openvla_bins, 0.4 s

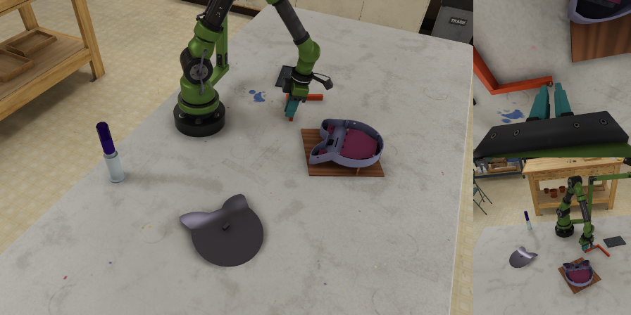R 175 -153 1255, -17 70 69, 0 70 -71, 15. Camera 811, 1 -71 -70

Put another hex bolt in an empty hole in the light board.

128 128 128 128 128 128 10
